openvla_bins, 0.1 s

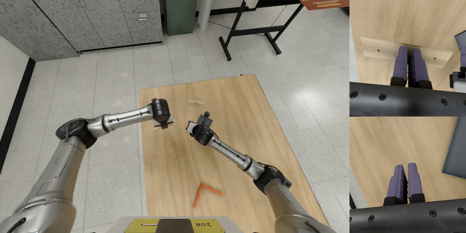R 100 48 770, -25 -27 93, 90 28 33, 6. L -59 38 681, 0 37 93, 97 -24 10, 7. Base. Head 0 69. Camera 1612, 0 -37 -93

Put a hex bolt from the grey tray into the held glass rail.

117 131 115 157 128 118 17 128 128 128 128 128 128 0 128 128 128 128 128
